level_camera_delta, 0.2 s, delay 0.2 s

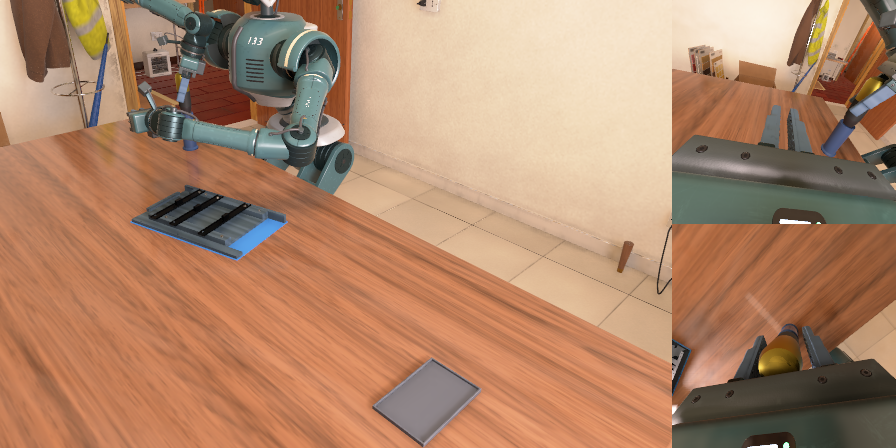R -448 479 1585, -33 94 -8, -22 0 97, 50. L -508 471 1388, -63 12 77, 78 0 63, 12. Base. Camera 647, 1 50 87, 100 -2 0

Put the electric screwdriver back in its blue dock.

R501500500500500500518 L500500500 B500500500
